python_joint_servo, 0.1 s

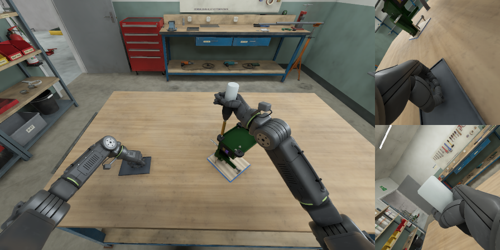R joints 23 33 -19 120 38 -33 97, 562 -98 390, 34 94 2, 94 -34 2, 0, tips 15 42 99, 17 45 104, 4 36 100, -11 40 102, -25 63 92. L joints 35 35 -38 59 85 -71 -84, 525 251 -1, 0 0 -100, -13 99 0, 0, tips 15 -33 89, 16 -45 90, 5 -37 57, -8 -35 50, -18 -34 46. Torso joints 755. Base. Camera 136 0 670, 72 0 -69, 0 -100 0
right.servo_j([0.404, 0.574, -0.331, 2.098, 0.656, -0.584, 1.700])
right.gripper.move(0.000)
right.move_thumb(0.015, 0.042, 0.099)
right.move_index(0.017, 0.045, 0.104)
right.move_middle(0.004, 0.036, 0.100)
right.move_ring(-0.011, 0.040, 0.102)
right.move_little(-0.025, 0.063, 0.092)
left.servo_j([0.616, 0.605, -0.668, 1.035, 1.488, -1.240, -1.474])
left.gripper.move(0.000)
left.move_thumb(0.015, -0.033, 0.089)
left.move_index(0.016, -0.045, 0.090)
left.move_middle(0.005, -0.037, 0.057)
left.move_ring(-0.008, -0.035, 0.050)
left.move_little(-0.018, -0.034, 0.046)
torso.move(0.755)
base.move(0.000, 0.000, 0.000)

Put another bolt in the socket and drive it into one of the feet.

right.servo_j([0.407, 0.576, -0.331, 2.101, 0.656, -0.591, 1.701])
right.move_thumb(0.021, 0.067, 0.082)
right.move_index(0.016, 0.018, 0.087)
right.move_middle(0.004, 0.035, 0.099)
right.move_ring(-0.010, 0.039, 0.103)
right.move_little(-0.024, 0.062, 0.092)
left.servo_j([0.608, 0.619, -0.665, 1.069, 1.486, -1.243, -1.452])
left.move_thumb(0.015, -0.036, 0.088)
left.move_index(0.016, -0.044, 0.089)
